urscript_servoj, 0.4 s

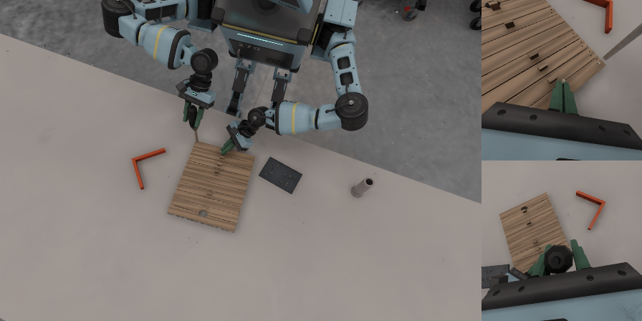R joints 141 36 -100 123 -109 86 -82, 517 -143 965, 54 -10 -84, -18 -98 0, 35. L joints 122 23 -115 113 37 -42 -110, 511 -30 794, 46 -51 -73, -74 -67 0, 2. Torso joints 346. Base. Camera 1010 138 1811, -42 -8 -90, -28 96 5
servoj([2.4593, 0.6306, -1.7474, 2.1421, -1.9030, 1.5083, -1.4382]) # right
rq_move(174) # right
servoj([2.1292, 0.4040, -1.9996, 1.9652, 0.6436, -0.7332, -1.9217]) # left
rq_move(251) # left
set_torso([0.346])
set_base([0.000, 0.000, 0.0000])

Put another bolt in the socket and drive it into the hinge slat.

servoj([2.5034, 0.5614, -1.7185, 2.0858, -1.8342, 1.5314, -1.4391]) # right
rq_move(255) # right
servoj([2.0399, 0.4361, -1.9310, 2.0026, 0.4227, -0.7270, -1.8539]) # left
rq_move(255) # left
